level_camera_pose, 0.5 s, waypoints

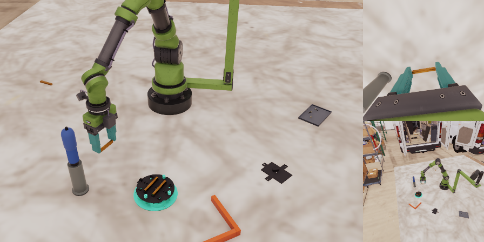R -242 728 889, -1 100 0, 54 0 84, 60. Camera 787, 0 59 81, 100 0 0
R440682472499600500554500584060

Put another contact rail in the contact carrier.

R463680448500600500553500585049
